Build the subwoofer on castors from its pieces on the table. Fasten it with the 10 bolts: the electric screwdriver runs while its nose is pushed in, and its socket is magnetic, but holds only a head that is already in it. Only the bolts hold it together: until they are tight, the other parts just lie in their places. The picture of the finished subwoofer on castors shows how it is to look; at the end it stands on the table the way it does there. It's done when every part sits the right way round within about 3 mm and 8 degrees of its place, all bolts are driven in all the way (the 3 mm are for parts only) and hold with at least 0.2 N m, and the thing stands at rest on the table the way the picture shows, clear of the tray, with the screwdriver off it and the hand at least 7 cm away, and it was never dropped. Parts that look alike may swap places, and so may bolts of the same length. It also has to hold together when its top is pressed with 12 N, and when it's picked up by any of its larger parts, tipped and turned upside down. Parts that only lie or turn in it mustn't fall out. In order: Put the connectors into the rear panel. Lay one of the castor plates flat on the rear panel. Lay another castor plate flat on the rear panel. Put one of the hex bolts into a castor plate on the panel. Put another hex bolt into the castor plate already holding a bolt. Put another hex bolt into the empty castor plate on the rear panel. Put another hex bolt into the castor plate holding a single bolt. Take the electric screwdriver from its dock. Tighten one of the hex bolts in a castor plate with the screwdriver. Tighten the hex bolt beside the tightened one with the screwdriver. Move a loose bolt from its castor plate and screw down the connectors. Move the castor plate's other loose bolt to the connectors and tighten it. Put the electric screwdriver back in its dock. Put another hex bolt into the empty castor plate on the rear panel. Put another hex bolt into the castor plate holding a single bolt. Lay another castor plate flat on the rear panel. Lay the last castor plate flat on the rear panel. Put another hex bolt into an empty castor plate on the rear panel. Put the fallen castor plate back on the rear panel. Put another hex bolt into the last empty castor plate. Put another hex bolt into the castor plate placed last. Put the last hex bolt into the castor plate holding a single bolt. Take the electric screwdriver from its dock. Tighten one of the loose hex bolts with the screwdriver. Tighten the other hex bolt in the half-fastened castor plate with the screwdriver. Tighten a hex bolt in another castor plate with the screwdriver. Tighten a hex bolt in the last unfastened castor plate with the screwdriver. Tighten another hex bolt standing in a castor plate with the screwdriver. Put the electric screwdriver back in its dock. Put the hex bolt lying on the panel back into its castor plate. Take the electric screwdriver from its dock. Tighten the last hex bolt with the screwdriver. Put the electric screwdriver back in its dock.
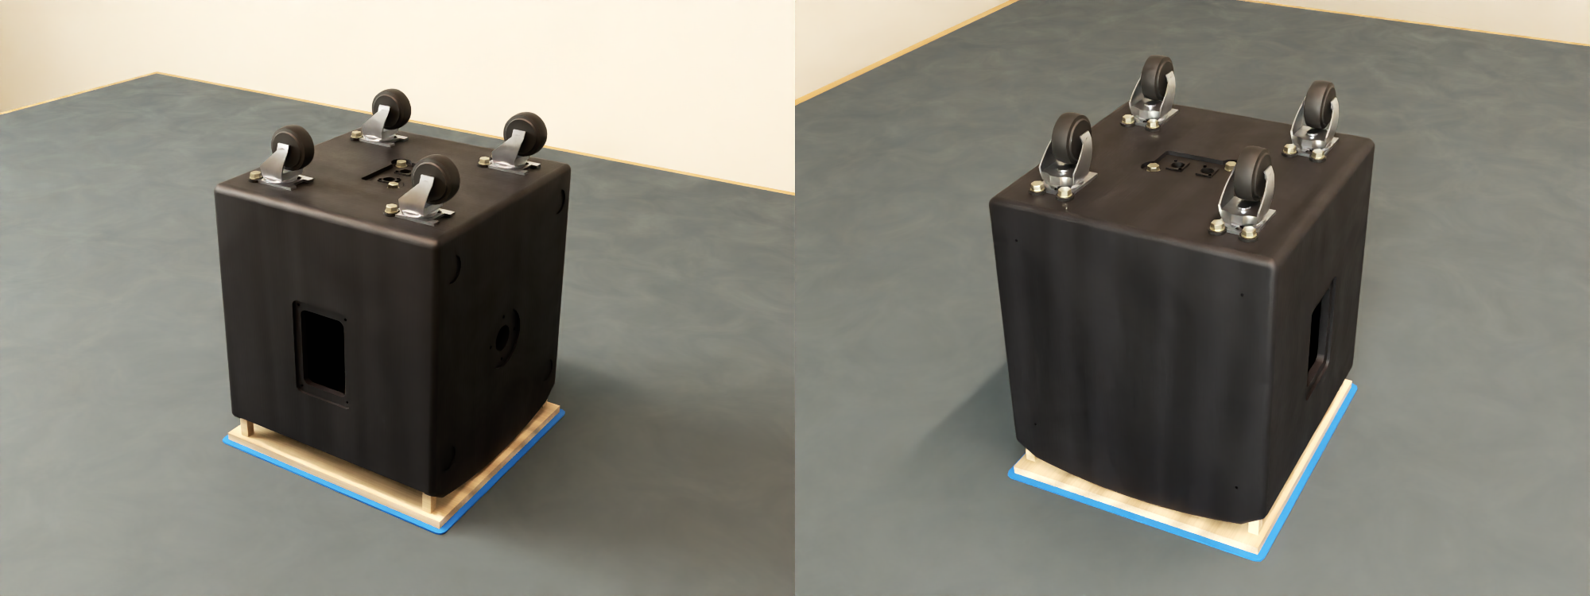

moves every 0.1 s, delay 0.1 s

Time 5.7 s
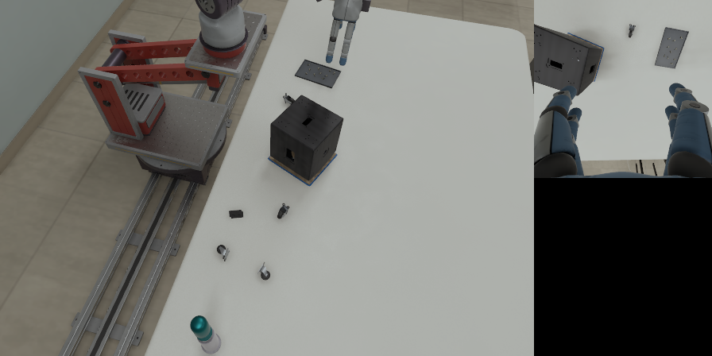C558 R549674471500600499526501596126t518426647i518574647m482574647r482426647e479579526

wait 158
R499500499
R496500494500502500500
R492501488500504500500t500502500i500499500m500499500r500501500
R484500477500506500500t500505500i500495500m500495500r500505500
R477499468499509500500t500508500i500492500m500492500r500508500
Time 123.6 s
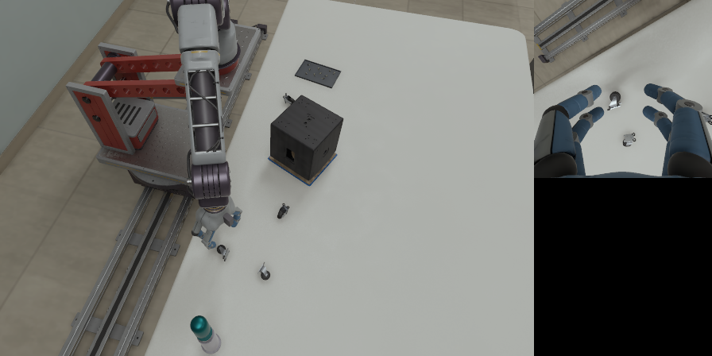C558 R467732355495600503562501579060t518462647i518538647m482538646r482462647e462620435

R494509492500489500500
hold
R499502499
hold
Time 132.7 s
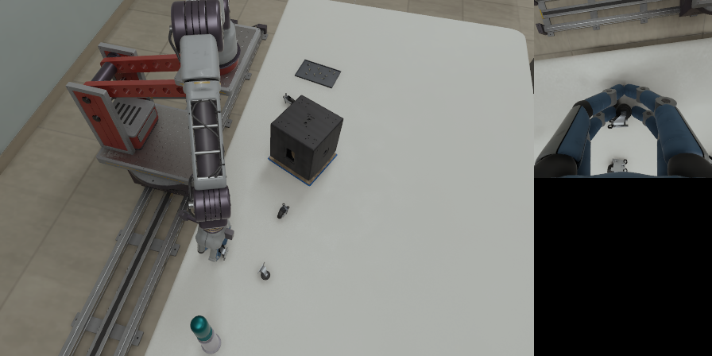C558 R464745351488599503532501595000t518496647i518508647m482519647r482482646e462632427

R504492499505487519500
R505494498505485522500
R505495499504485524500
R505495499502484525500
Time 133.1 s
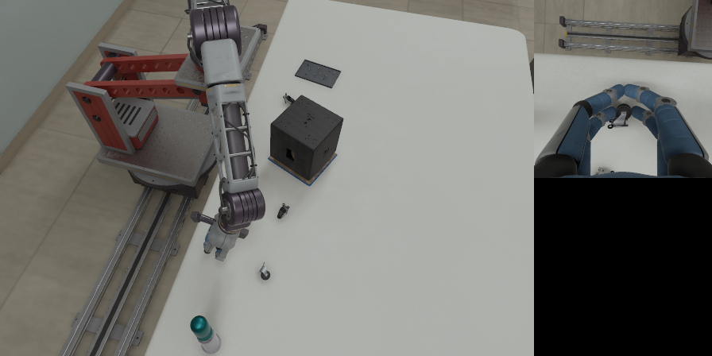C558 R464741350461592504513501599000t518496647i518508647m482519647r482482646e471635427

R505496499501484526500
R506497500500486526500
R506499501499488527500
R506499500498491527500
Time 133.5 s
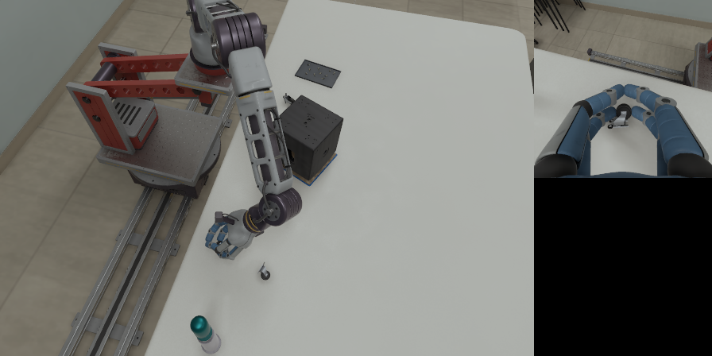C558 R466739349431572494492501600000t518496647i518508647m482519647r482482646e483640427

R506501500498495527500
R506502500497498525500
R505501500497500519500
R503500500498500512500
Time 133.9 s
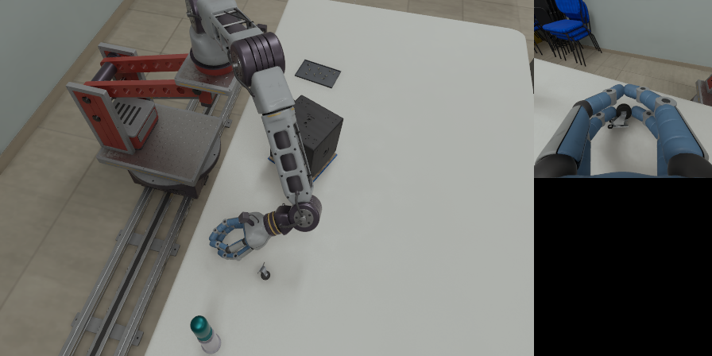C558 R468738349410542486485501599000t518496647i518508647m482519647r482482646e493652427

hold
hold
hold
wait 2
R500501500
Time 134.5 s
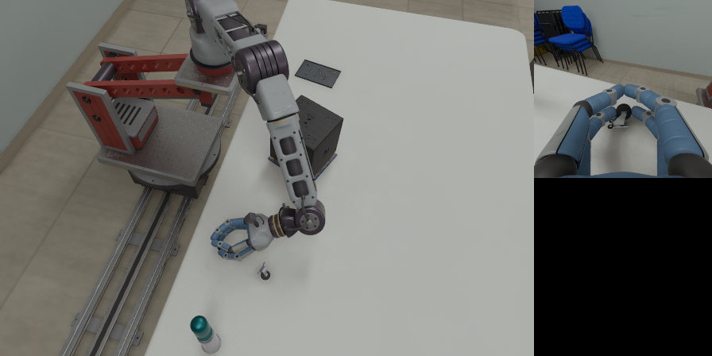C558 R468738349408536486485501599000t518496647i518508647m482519647r482482646e495658426

R500502500
R500503500
R500503500
R501502500
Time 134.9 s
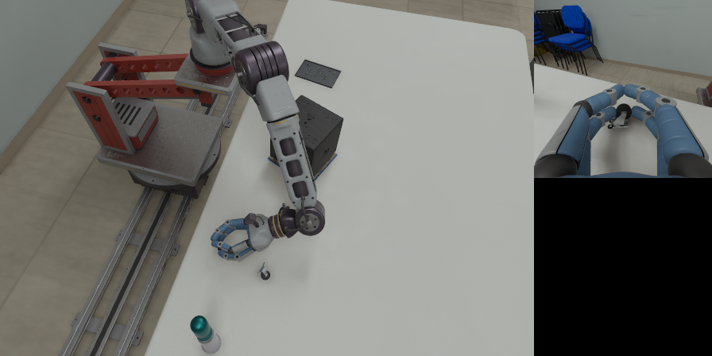C558 R468739349408536486485501599000t518496647i518508647m482519647r482482646e495658426

R501502500
hold
R500502499
hold
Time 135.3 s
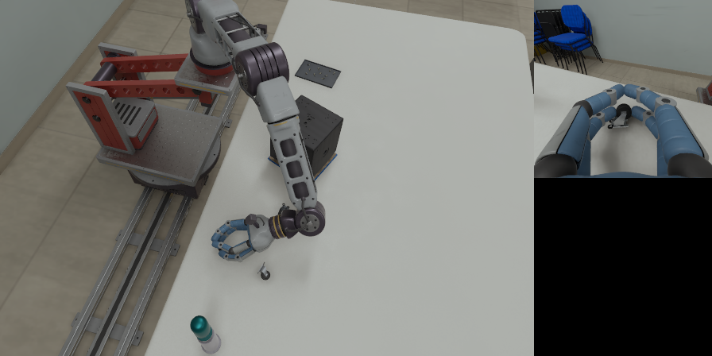C558 R468740349408536486485501599000t518496647i518508647m482519647r482482646e495659426

R500502500
R500502501
R500503501
R500503501
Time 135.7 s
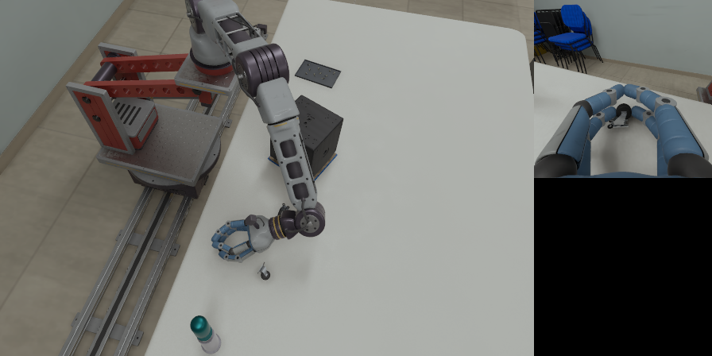C558 R468740349408536486485501599000t518496647i518508647m482519647r482482646e495660426

Rm500494498
R500499500
hold
hold
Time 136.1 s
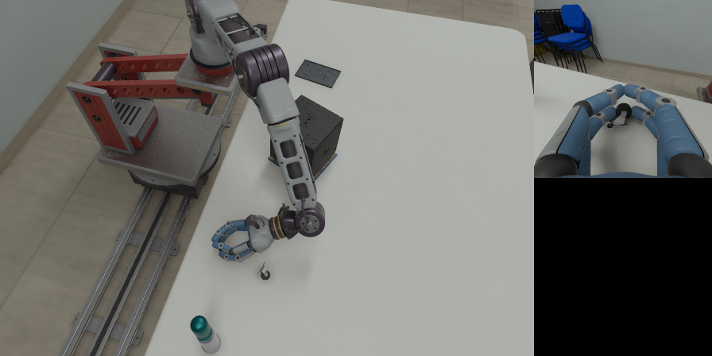C558 R468741349408536486485501599000t518496647i518508647m482519647r482482646e496660426

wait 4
R500501500
hold
hold
R502500501
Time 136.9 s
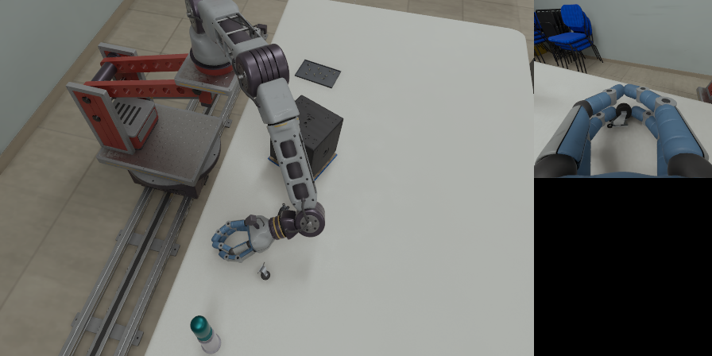C558 R468741349408536486485501599000t518496647i518508647m482519647r482482646e496660426

R503500501
R505501501
R505502501
R506503502
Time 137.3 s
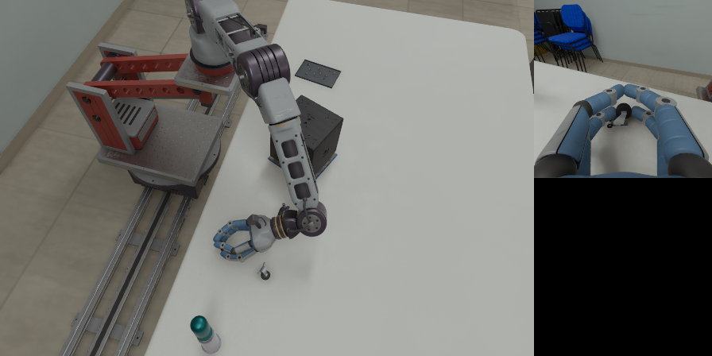C558 R470741350408536486485501599000t518496647i518508647m482519647r482482646e496660426

R505502501
R504502501
R502501500
hold
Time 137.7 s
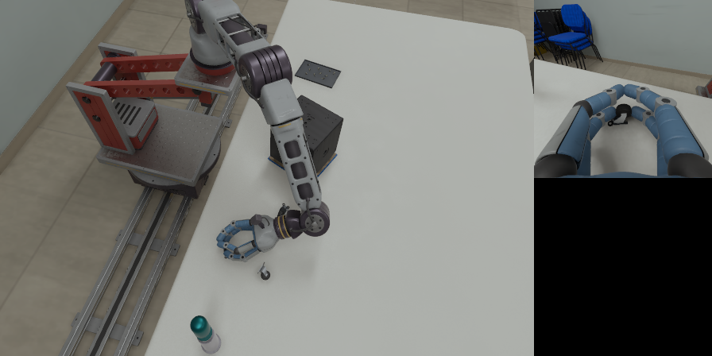C558 R472742350408536486485501599000t518496647i518508647m482519646r482483646e497661426

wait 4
Rt500498499i500499499m500498499r500502499
Rt500487500i500509500m500503500r500496500
Rt500480500i500517500m500507500r500492500
Rt500481500i500518500m500508500r500491500
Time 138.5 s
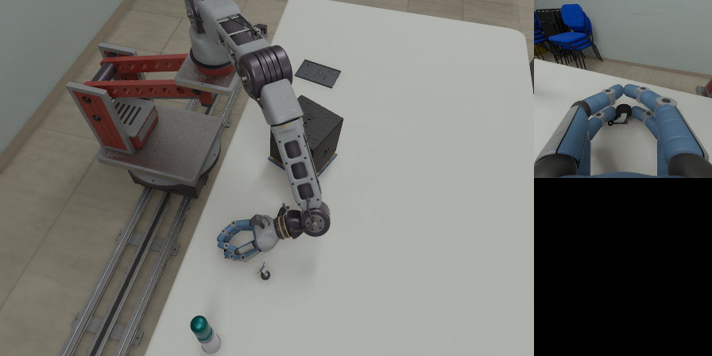C558 R472742350408536486485501599001t518492646i518509646m482519646r482482646e497662426

Ri500512500
Rt500495500m500503500r500497500
hold
hold
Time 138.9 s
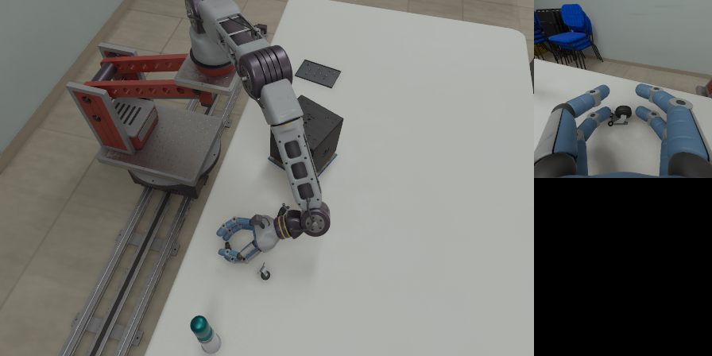C558 R472742350408536486485501599037t518473646i518526646m482527646r482473646e497662426

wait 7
R501499501
R503496501
R506492501499500499500
R508489500497502498500
R509488499493505497500
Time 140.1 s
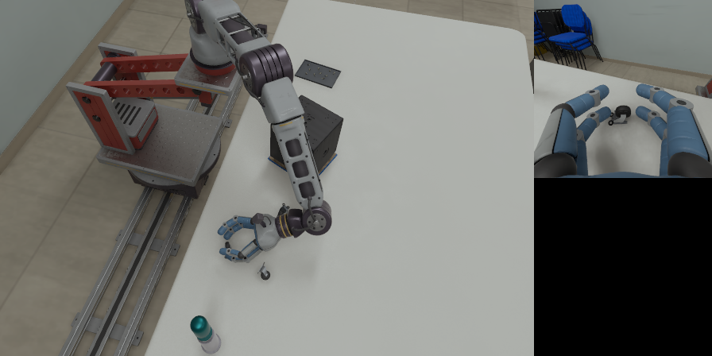C558 R473740350408536486485501599037t518473646i518526646m482527646r482473646e498660427

R508490498488508495500
R505493496482512493500
R501496495478515491500
R499498495477517490500
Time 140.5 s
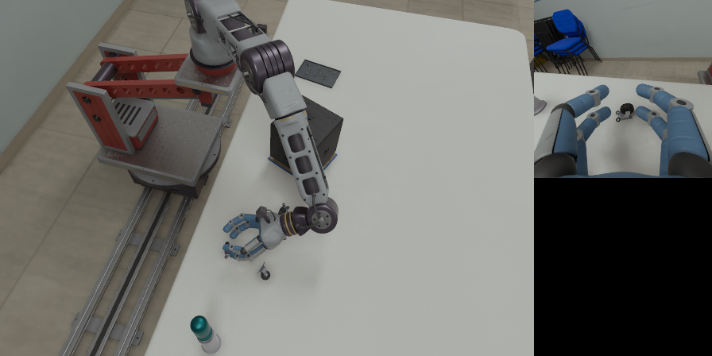C558 R476736350409541489497518598037t518473646i518526646m482527646r482473646e498659427

R499497495476518490500
R499498495476519490500
R498498495477520491500
R497498495477521492500
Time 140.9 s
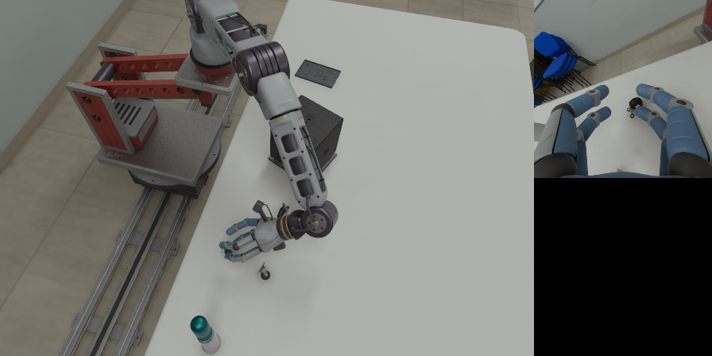C558 R476736348414551496525549584037t518473646i518526646m482527646r482473646e495659426

R498498495477522492500
R497497496477522492500
R496496496478523493500
R496496497479524494500
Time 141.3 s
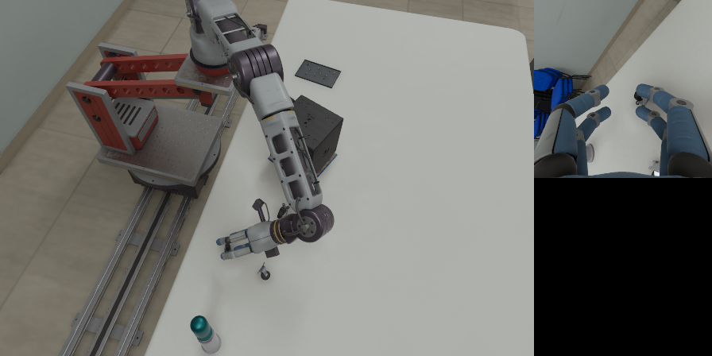C558 R475735346421562503554567551037t518473646i518527646m482527646r482473646e492659424

R496497498479524494500
R494497499479525494500
R494497499480526495500
R494498499480526495500
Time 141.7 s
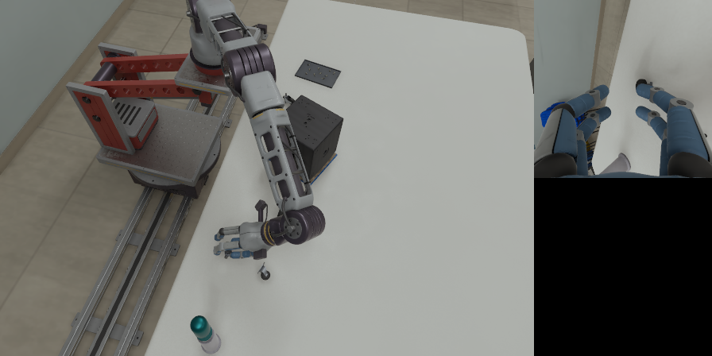C558 R473734345430571509571570507037t518473646i518527646m482527646r482473646e487657423

R494498500481526495500
R493497501481528495500
R494498503481530496500
R493497504481531496500
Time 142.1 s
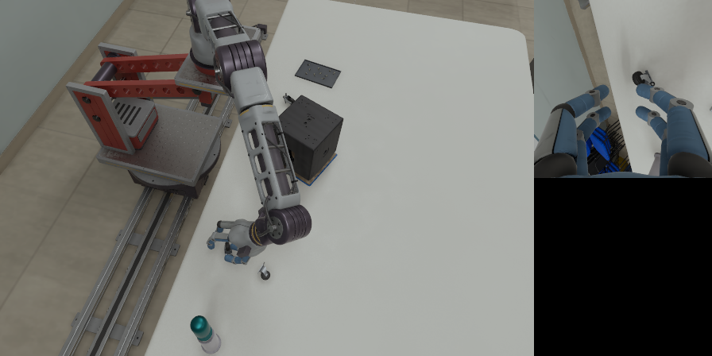C558 R471733345440579513569560460037t518473646i518527646m482527646r482473646e483654422

R495498504482531496500
R495499504483531496500
R496499504485530497500
R497499504485530497500
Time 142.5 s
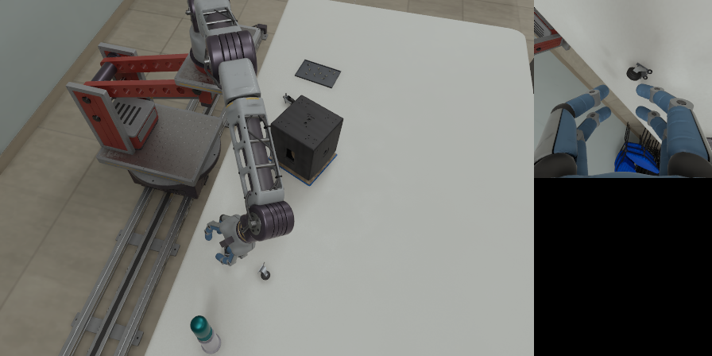C558 R469733347451586516545541420037t518473646i518527646m482527646r482473646e478647423

R497500505486531497500
R497500506487532497500
R498501505487532497500
R498501505488532497500
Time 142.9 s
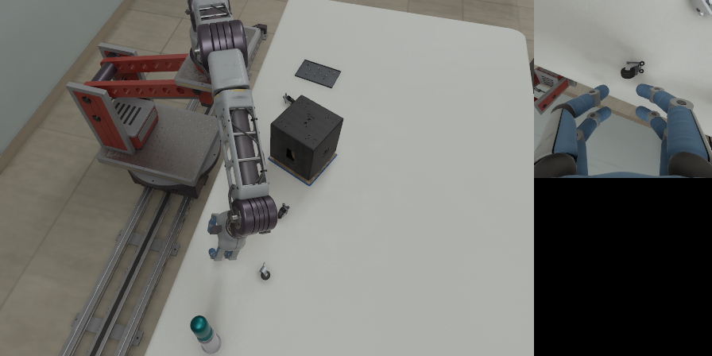C558 R468733349462591517506521402037t518473646i518527646m482527646r482473646e473641424

R499501505489533497500
R500502506490533497500
R500501506490533497500
R501501505490534497500
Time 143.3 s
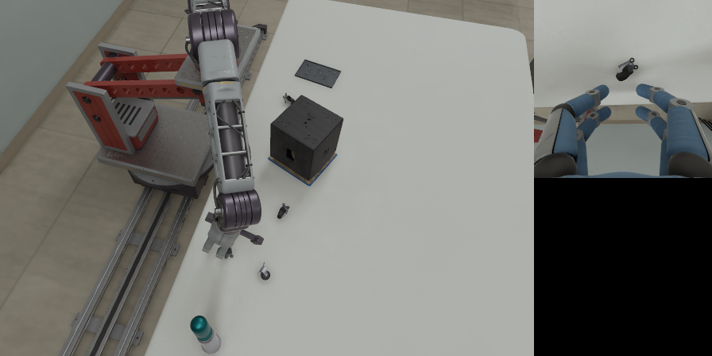C558 R468734352475595516461505408037t518473646i518527646m482527646r482473646e469636426

R502502504491534497500
R502502504493534497500
R502502504493534496500
R503502504494533496500
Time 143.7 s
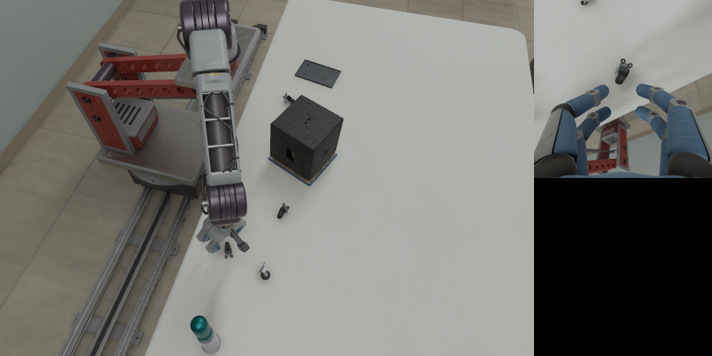C558 R469735353486598514422498438037t518473646i518527646m482527646r482473646e466631428

R503501503495530497500
R503501501496525497500
R501500501497517498500
R501501501499510499500
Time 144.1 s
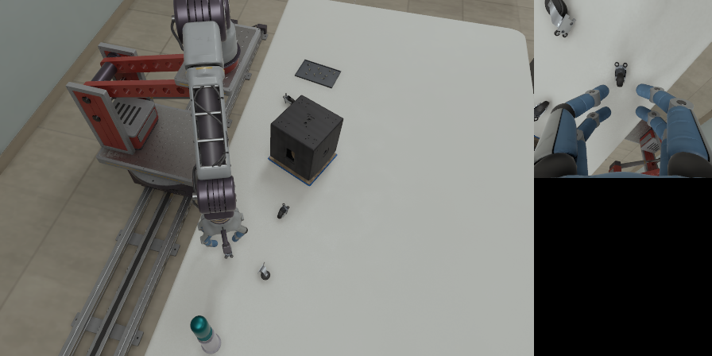C558 R471735354496599509403499476037t518473646i518527646m482527646r482473646e463627430

hold
hold
hold
hold
hold
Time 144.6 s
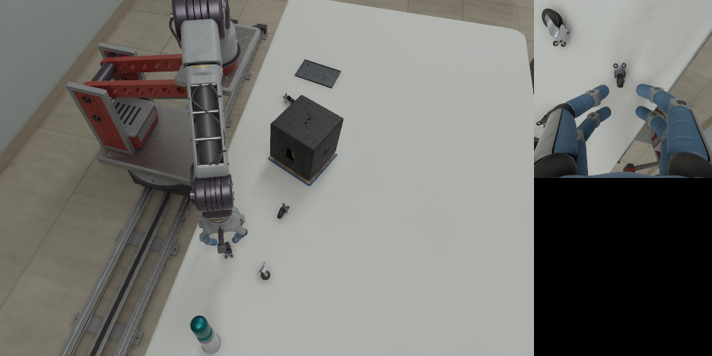C558 R471735355498600509401499485037t518473646i518527646m482527646r482473646e463626431

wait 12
R500503500t500503500i500498500m500498500r500502500
R502511500499501499500t500505500i500495500m500495500r500505500
R504518500
R503519500t500502500
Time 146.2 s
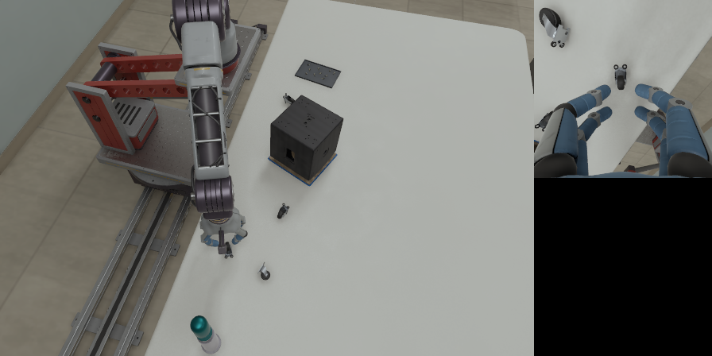C558 R471738355499600508401500486031t518477646i518524646m482524646r482476646e463627430

R502515500t500508498i500488497m500488497r500512497
R501510500t500514495i500480493m500480493r500520493
R501507500t500499501i500501501m500501501r500499501
Rt500494502i500508503
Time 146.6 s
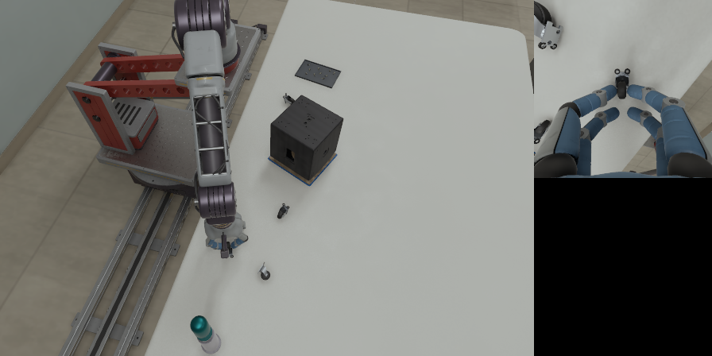C558 R472744354499600508401500486012t518485644i518513644m482510643r482490643e463630428

Rt500492503i500510503m500512504r500488504
Rt500497501i500505501
Ri500501500
hold
hold
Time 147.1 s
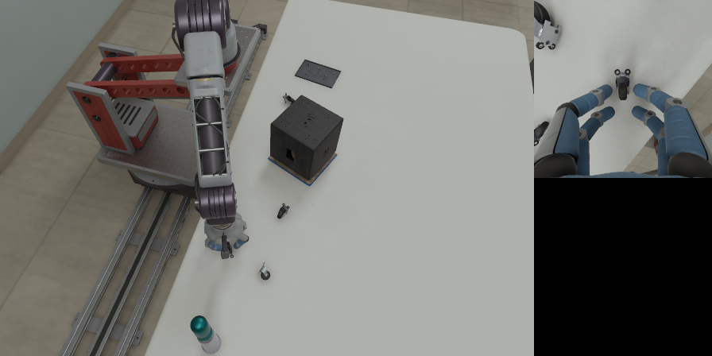C558 R472744355499600508401500486028t518478647i518522647m482521647r482479647e463631428

Rt500502500i500499500m500499500r500501500
Rt500505500i500496500m500496500r500504500
Rt500506500i500494500m500495500r500505500
Rt500506500m500495500r500505500
Rt500506500i500494500m500495500r500505500
Ri500494500m500495500r500505500
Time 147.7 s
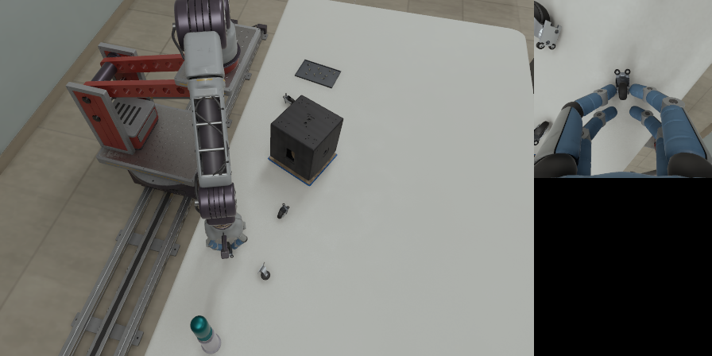C558 R472744355499600508401500486017t518484647i518517647m482517647r482484647e463630428

Rt500501499i500499499m500495500r500505500
Rm500495500r500505500
Rm500495500r500505500
Rm500495500r500505500
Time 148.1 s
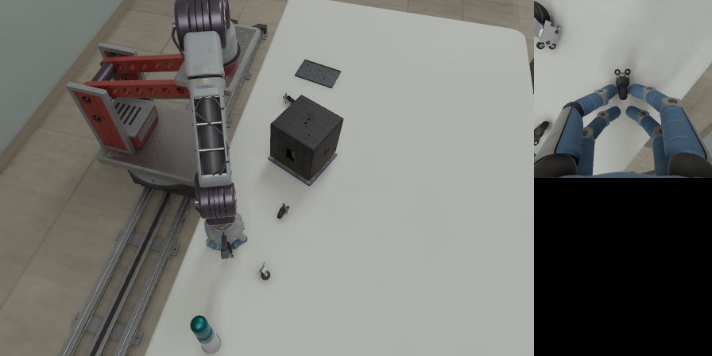C558 R472744355499600508401500486017t518484647i518517647m482512647r482488647e463630428

Ri500499500m500494500r500506500
Rt500502499i500498499m500498499r500502499
Rt500506498i500492498m500494497r500506497
Rt500509497i500487495m500490494r500510494
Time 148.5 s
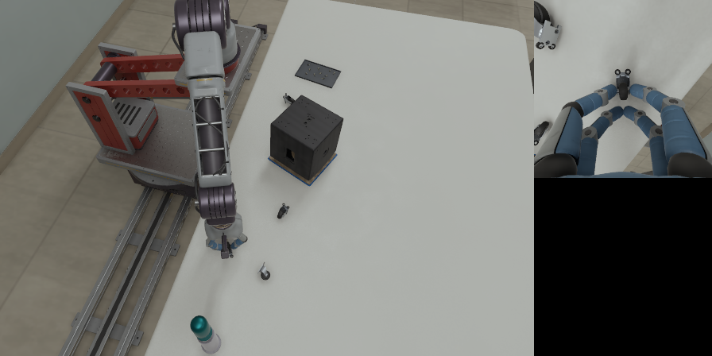C558 R472744355499600508401500486017t518485647i518517647m482507647r482493647e463630428

Rt500510497i500486495m500488494r500512494
Rt500510496
Ri500486495
hold
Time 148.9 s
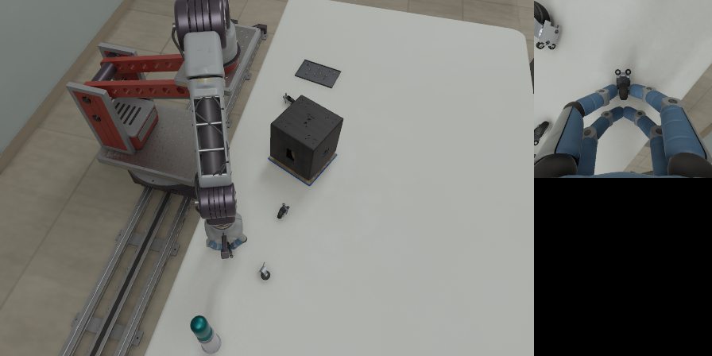C558 R472744355499600508401500486014t518486647i518516646m482506646r482494646e463630428

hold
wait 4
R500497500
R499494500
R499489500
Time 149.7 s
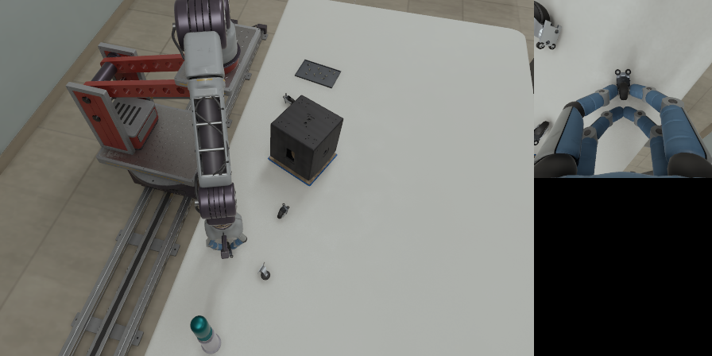C558 R472744355499600508401500486014t518487646i518516646m482506646r482494646e463630428

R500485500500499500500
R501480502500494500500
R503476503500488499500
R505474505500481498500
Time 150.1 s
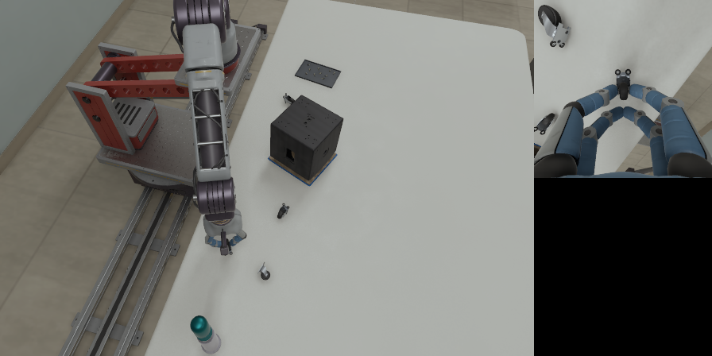C558 R472738355499600508402500483014t518487646i518516646m482506646r482494646e463627430

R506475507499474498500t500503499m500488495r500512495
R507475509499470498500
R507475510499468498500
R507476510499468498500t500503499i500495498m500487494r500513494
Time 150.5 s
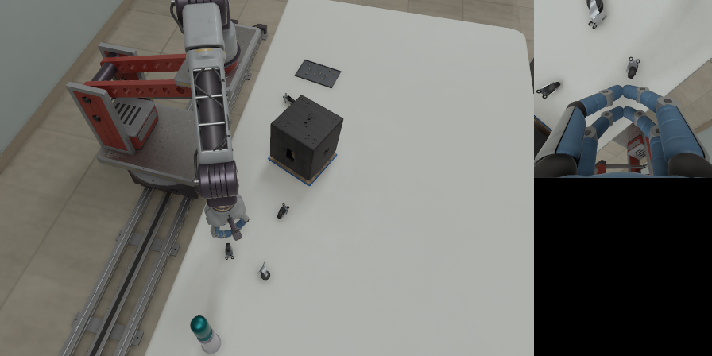C558 R475727358499600506413502450000t518493644i518506643m482506646r482494646e464619435

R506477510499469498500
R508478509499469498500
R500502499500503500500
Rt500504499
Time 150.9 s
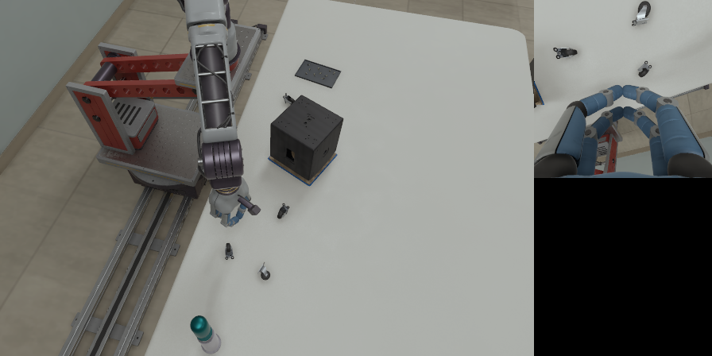C558 R477718362499600504444503417000t518494644i518506643m482506646r482495646e465612442

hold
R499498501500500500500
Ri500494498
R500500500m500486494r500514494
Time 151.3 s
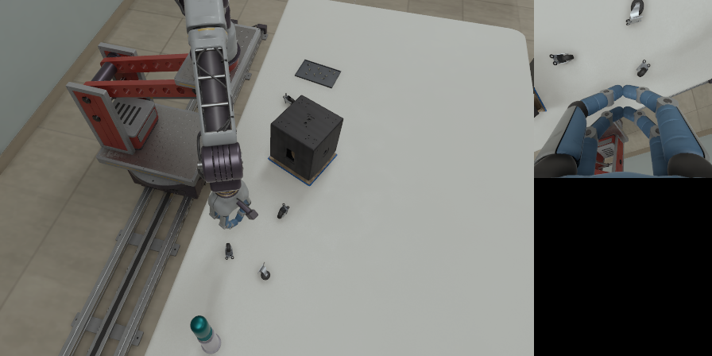C558 R477720361499600505434503425000t518494644i518506643m482506646r482495646e465614440

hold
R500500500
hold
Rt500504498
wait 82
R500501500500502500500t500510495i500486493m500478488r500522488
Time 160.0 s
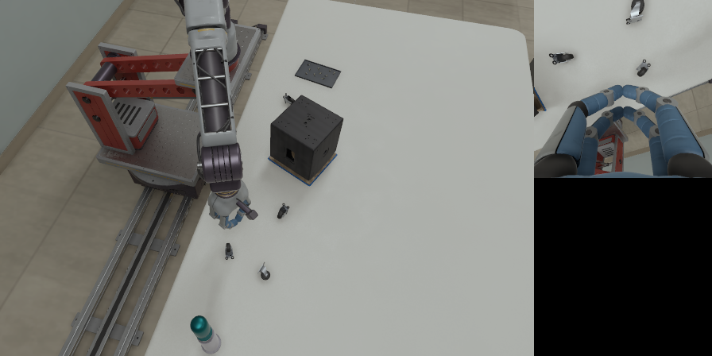C558 R476721361499600505434503425000t518494644i518506644m482506646r482495646e465614440

R499503499500504500500t500517491i500476486m500468480r500532480
R498506497500509501500t500514492i500480488m500473483r500527483
R497509496501515501500t500500498i500496496m500491493r500509493
R497513495501522501500t500484502i500515502m500514500r500486500
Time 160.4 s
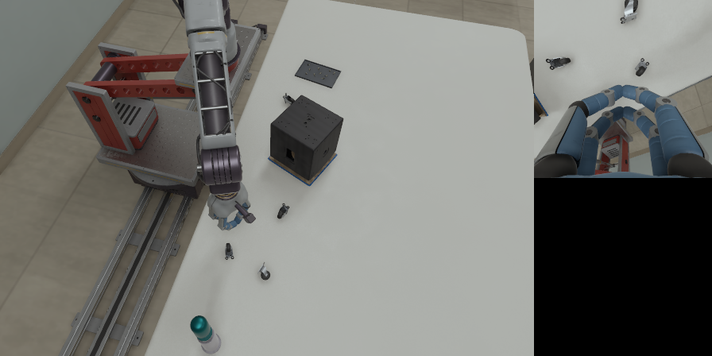C558 R476722360499600505427502432000t518495644i518505643m482505646r482495646e464615439

R496517493501528502500t500481503i500522504m500522501r500478501
R496519492501530502500t500482503i500520504
R496519492501530502500t500490501i500512502
R497517492501527502500
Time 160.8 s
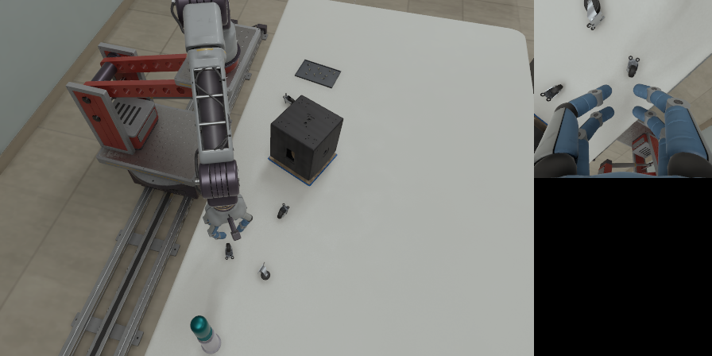C558 R474729357499600507406502465033t518476647i518524646m482524647r482476647e464620435

R498516493501524502500
R498512494500518501500
R498508495500512500500
R498503497500507500500
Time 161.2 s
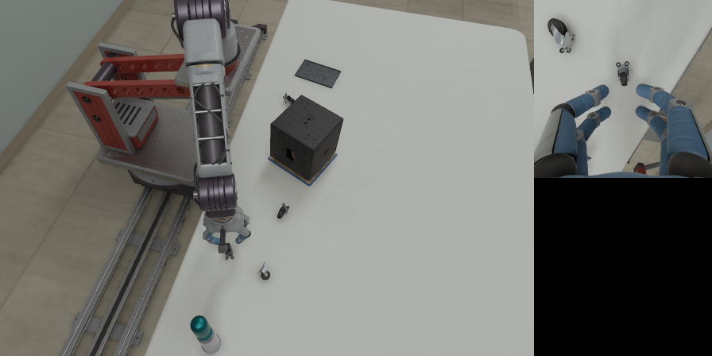C558 R473735354499600509400500496038t518473647i518527647m482527647r482473647e464626431

hold
R500500500
hold
hold
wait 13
